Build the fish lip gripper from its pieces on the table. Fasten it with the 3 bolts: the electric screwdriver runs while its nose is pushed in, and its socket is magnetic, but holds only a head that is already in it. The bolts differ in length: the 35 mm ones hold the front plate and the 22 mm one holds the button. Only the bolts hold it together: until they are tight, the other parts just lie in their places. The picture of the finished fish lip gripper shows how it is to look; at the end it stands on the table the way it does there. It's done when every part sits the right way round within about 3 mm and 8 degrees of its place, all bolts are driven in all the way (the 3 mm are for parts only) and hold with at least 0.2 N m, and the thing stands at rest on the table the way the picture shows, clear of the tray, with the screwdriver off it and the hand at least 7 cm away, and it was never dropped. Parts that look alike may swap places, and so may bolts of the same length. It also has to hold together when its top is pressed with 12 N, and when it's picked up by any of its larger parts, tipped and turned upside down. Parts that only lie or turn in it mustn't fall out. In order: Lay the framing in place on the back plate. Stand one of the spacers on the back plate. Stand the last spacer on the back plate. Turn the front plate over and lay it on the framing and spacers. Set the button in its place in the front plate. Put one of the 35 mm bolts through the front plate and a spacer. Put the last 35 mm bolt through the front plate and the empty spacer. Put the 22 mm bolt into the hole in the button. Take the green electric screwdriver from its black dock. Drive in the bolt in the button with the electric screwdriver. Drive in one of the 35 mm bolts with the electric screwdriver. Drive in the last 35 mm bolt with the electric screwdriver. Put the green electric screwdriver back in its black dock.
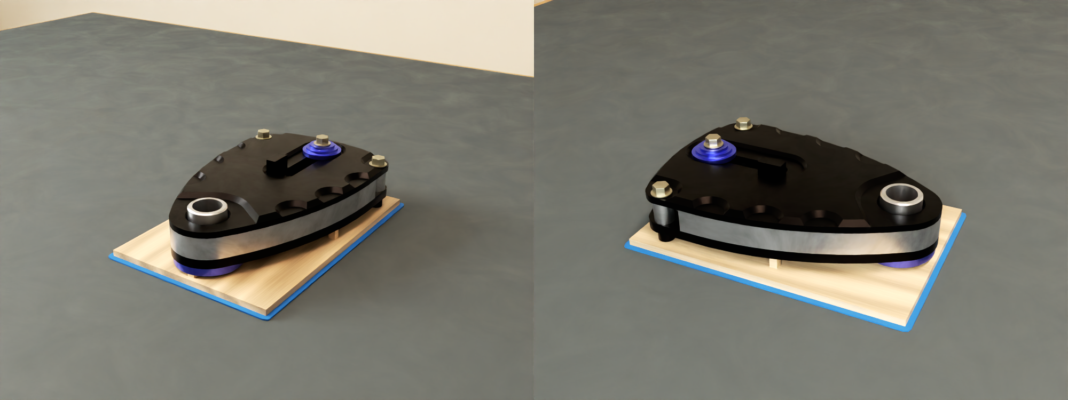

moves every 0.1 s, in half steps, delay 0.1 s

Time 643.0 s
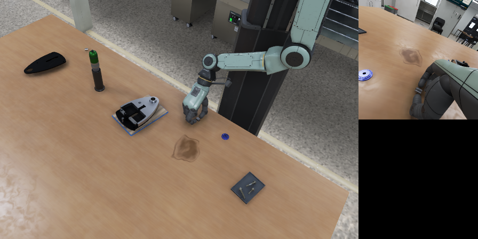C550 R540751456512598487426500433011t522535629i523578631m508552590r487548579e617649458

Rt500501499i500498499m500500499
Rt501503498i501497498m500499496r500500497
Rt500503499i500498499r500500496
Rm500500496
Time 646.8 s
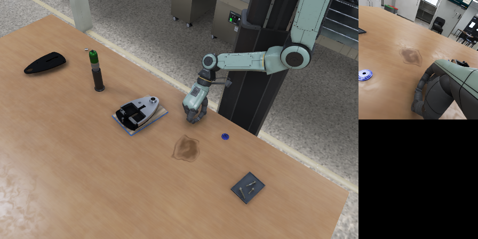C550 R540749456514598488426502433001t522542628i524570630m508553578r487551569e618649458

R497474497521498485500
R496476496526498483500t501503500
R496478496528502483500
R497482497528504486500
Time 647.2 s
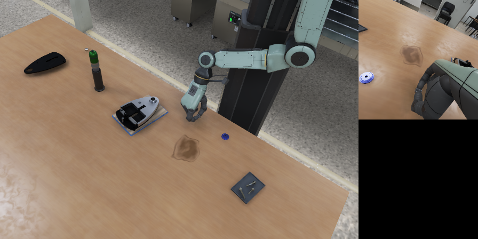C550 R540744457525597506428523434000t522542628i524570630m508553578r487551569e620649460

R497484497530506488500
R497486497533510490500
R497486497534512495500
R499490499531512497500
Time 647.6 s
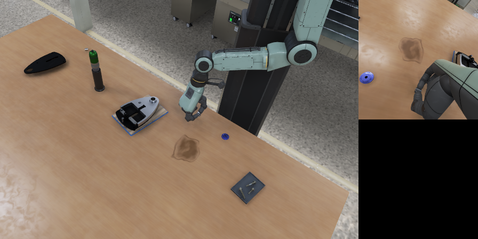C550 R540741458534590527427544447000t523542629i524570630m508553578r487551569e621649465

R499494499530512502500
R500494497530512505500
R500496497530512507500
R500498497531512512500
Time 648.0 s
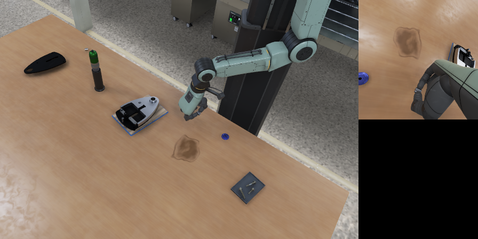C550 R540739459536582544422553466000t523542629i524570630m508553578r487551569e620649468

R500500497531512514500
R501504499530510516500
R501506499527508519500t500503498
R501506499524504521500
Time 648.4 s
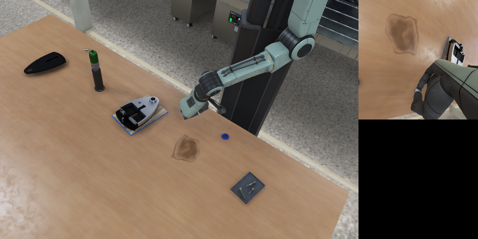C550 R540738460532574560414549485000t523543629i524570630m508553578r487551569e618649472

R503506497524502524500
R504510499525500526500
R504512499524496527500
R506512500521492527500
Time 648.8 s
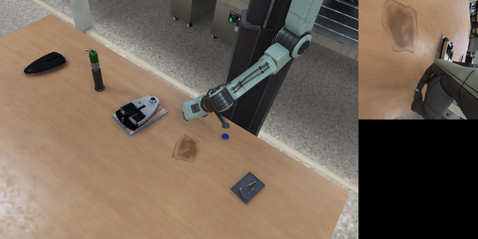C550 R539739460519566573406533494000t522543628i524570630m508553578r487551569e615649475

R506514500518490527500
R506516500517488526500
R504516499517484526500
R504516499515482524500
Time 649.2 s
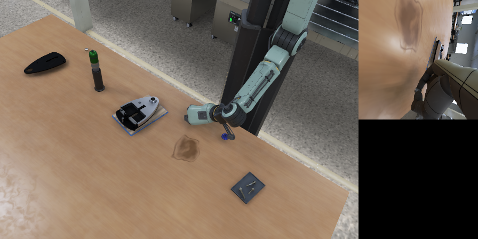C550 R539741461499556583401513489000t522543628i524570630m508553578r487551569e612650476

R504516499511482520500
R504512501507486516500
R503508503506492511500
R501506501504496507500
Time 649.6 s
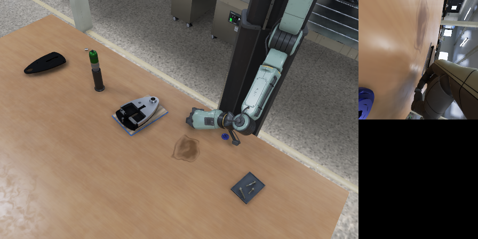C550 R539743461480548586402500478000t522543628i524570630m508553578r487551569e609650475

R500502500501498501500
hold
hold
hold
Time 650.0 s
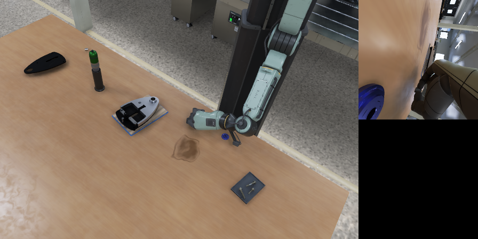C550 R539743461478546586403498476000t522543628i524570630m508553578r487551569e609650475

Ri501497499
hold
hold
Ri500497499
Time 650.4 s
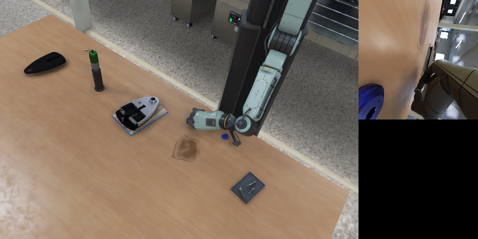C550 R539743461478546586403498476000t522543628i525570630m508553578r487551569e609650475

hold
hold
hold
Rt501503499
R500502500
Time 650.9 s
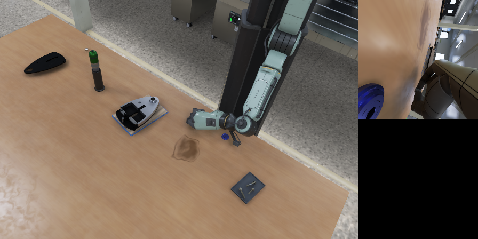C550 R539743461478546586403498477000t522543628i524570630m508553578r487551569e609650475

R500502500501500501500
R500504500
R500506500
R500506500
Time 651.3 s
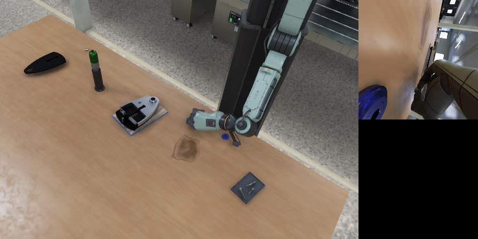C550 R539744461478546586403498476000t523543628i524570630m508553578r487551569e608650474

R500506500
hold
R501504501
hold
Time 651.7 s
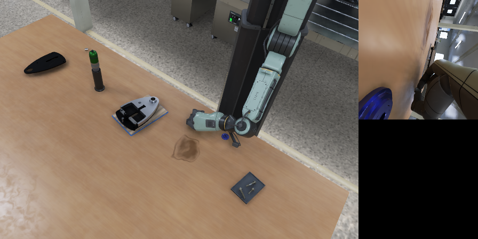C550 R539745461478546586403498476000t523543628i524570630m508553578r487551569e608650473

hold
hold
R500500500
hold
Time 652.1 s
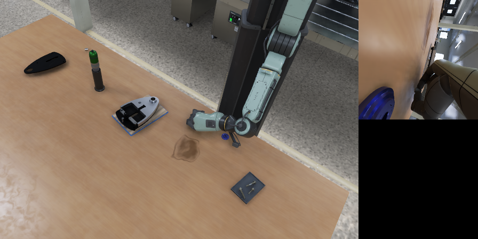C550 R539745461478546586403498476000t523543628i524570630m508553578r487551569e608650473

hold
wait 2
Rt500501500i500499500
Rt500499500i500501500
hold
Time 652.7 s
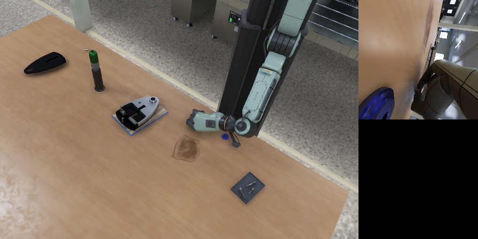C550 R539745461478546586403498476000t523542628i524570631m508553578r487551569e608650473

Rt500499500
Rt500499500i500501500
Rt500498500i499502500
Rt500494500i499506500m500500502r500499502
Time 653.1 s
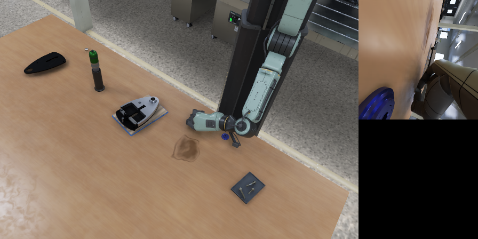C550 R539745461478546586403498476003t522541628i524572630m508553578r487551569e608650473

Rt500493501i499507500m500499506r500498505
Rt500495500m500499508r500499506
Rm500500507r500499506
Rt500499500m500500505r500499505
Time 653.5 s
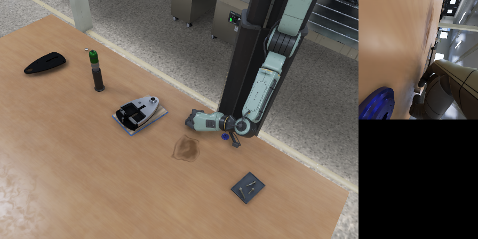C550 R539745461478546586403498476012t522534628i523579630m508552585r487550574e608650473

Rm500500503r500499504
R500496500m500500502
R500492500
R500488500496500499500
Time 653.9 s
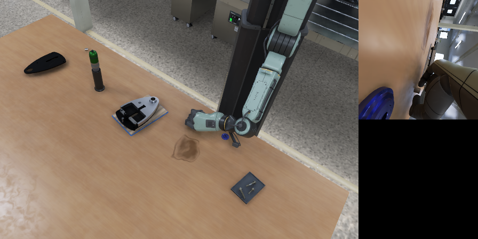C550 R539745461478546586403498476013t522534629i523579630m508552589r487549579e608650473

R500484500490502498500
R500482500483502500500
R501484501480502500500
R500490500487500498500
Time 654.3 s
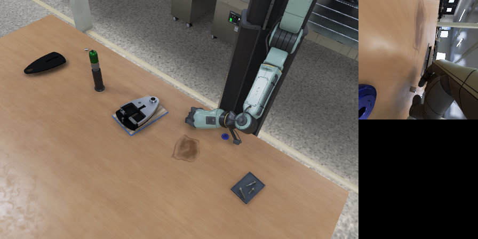C550 R539742461480554582403497478013t522534629i523579630m508552589r487549579e613649481

R500496500496500499500
R500500500
hold
hold
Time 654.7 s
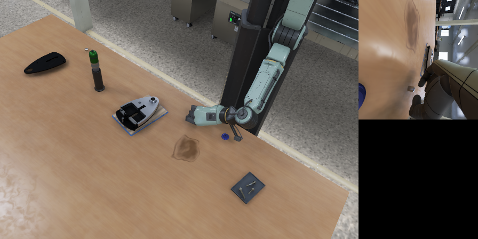C550 R539741460481557580402497478013t522534629i523579630m508552589r487549579e614649482

hold
hold
hold
hold
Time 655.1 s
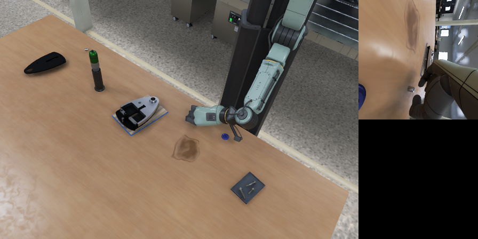C550 R539741460480557580402497478013t522534629i523579630m508552589r487549579e614649482

hold
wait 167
R499500501497504503500
R499498501496508504500
R499498499493512504500
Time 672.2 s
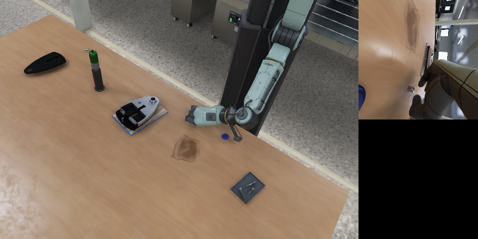C550 R539741461481558579402495481013t522534629i523579630m508552589r487549579e614649481

R500498497490518507500
R499496499487526510500
R499494499484530513500
R499494499484530513500
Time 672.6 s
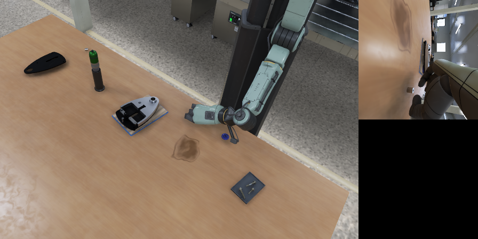C550 R539741461490564576401488497013t522534629i523579630m508552589r487549579e612649478

R497494500484530513500
R497494500484530513500
R499494499486530511500
R499494499487530513500
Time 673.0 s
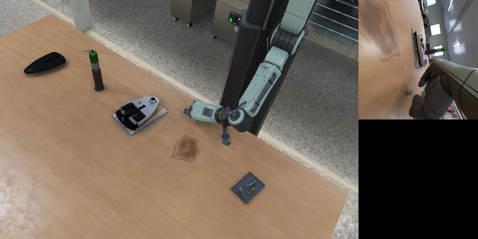C550 R540740460500573569405479522013t522534629i523579630m508552589r487549579e611650475

R499496499486532514500
R499496501484532513500
R499494501484530513500
R500494500484530513500
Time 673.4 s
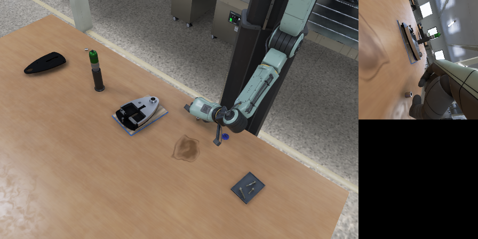C550 R540740460508581559415474547013t522534629i523579630m508552589r487549579e610650473

R500494500486528511500
R500494500486530511500
R501496501484530513500
R501496501484530513500
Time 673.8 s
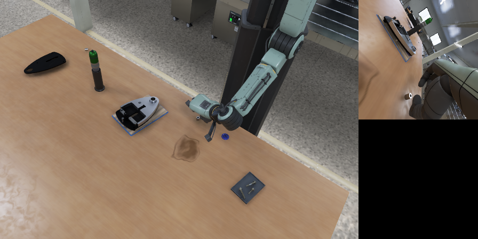C550 R541739460512588546431474568013t522534629i523579630m508552589r487549579e610650471

R501496501484532513500
R500494500484532513500
R500496500486528511500
R501496501486528511500
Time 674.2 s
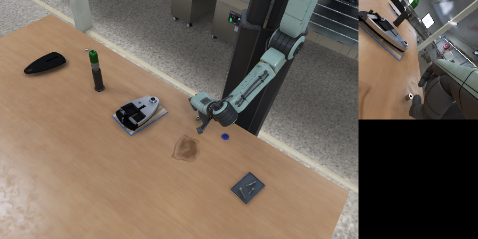C550 R542739459512593533449477583013t522534629i523579630m508552589r487549579e610650471

R503496503484530513500
R501496501484532513500
R501496501484532513500
R503496500486526511500
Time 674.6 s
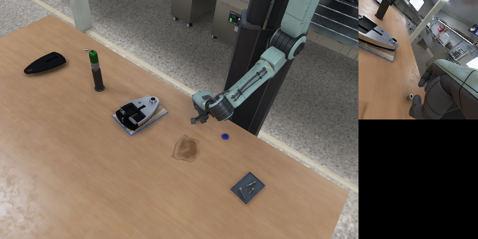C550 R543738458509598518475485596013t522534629i523579630m508552589r487549579e612650471

R503496500490522510500
R500496500493516507500
R500498500494510503500
R500500500497506503500
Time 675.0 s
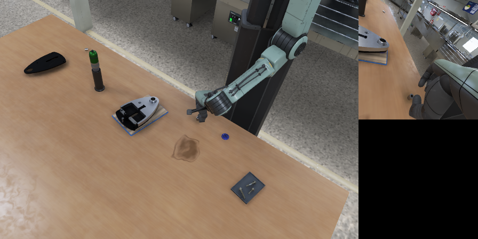C550 R543738458504599509491491599013t522534629i523579630m508552589r487549579e613650471

hold
hold
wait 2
Rt500499501i500501502
Rt500493509i498509511
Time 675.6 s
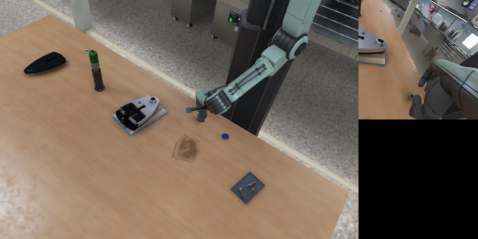C550 R543738458503600508492492599014t522533629i523580631m508552589r487549579e613650472

Rt500480518i496525518
Rt501468518i497533515
Rt499466509i500528506
Rt498476501i500519499
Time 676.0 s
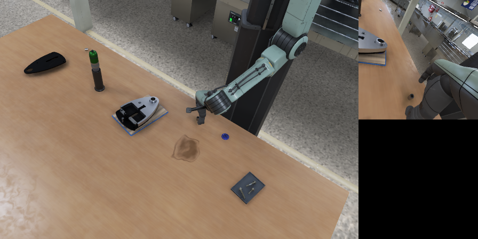C550 R543738458503600508492492599057t523506649i519612650m508552589r487549579e613650472

Rt497489498i500509498
Rt498495499
hold
hold
hold
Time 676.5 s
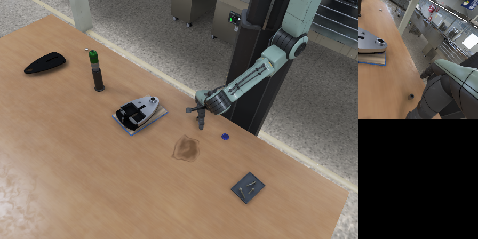C550 R543738458503600508492492599082t519487648i519625648m508552589r487549579e613650472

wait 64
Rt500505501i500499500
Rt500509501i500495501
R500500500499500499500t500511501i500493502
Rt500511500i500491501
R497500500t500510500i500490500
Rt500510500i500490500
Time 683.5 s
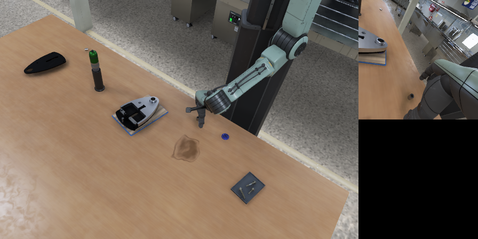C550 R543738458504600508492493599062t520502649i519614650m508552589r487549579e613650471

R500500500499498499500t500510500i500491500
Rt500511500i500490500
R500500500500500500500t500510500i500489500
Rt500509500i500489500
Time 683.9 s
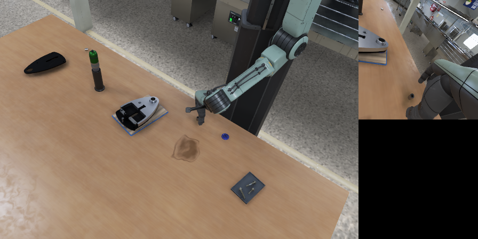C550 R543738458504600507491493599043t520515649i520601650m508552589r487549579e613650471

Rt500509500i500490500
Rt500509500i500490500
Rt500509500i501490500
Rt500509500i501489500
